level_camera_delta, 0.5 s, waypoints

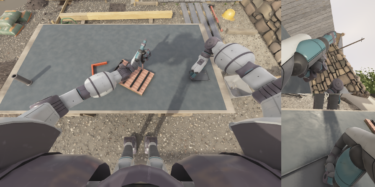R 436 716 438, 9 98 -15, -77 -3 -63, 0, tips 24 49 133, 28 66 135, 9 56 79. L 90 513 488, 95 -30 -10, -8 7 -99, 0, tips 85 -118 98, 31 -45 82, 7 -42 72. Base. Head 0 68. Camera 725, 0 93 38, 100 0 0

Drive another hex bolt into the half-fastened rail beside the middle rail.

R499494501t501503498i500498499m500500500 L497497504499494497500t499499500i500498495m500496497 B500500500
